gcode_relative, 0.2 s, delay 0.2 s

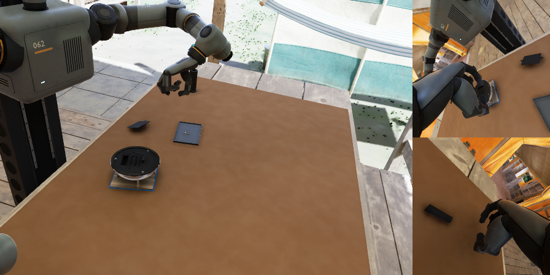R 483 -619 791, -24 -4 -97, -4 -100 5, 13, tips 17 26 108, 26 67 109, 6 44 75, -13 40 66. L 426 182 978, 13 -23 -96, 75 66 -6, 13, tips 17 -25 108, 26 -67 109, 6 -44 75, -13 -40 67. Base. Camera 961 -656 1478, -36 75 -55, 87 49 10

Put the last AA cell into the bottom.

T1 G91 G1 X27.5 Y3.7 Z-4.7 A0.5 B-4.9 C-0.4 S13.8
T2 G91 G1 X0.0 Y0.0 Z0.0 A0.0 B0.0 C0.0 S13.7
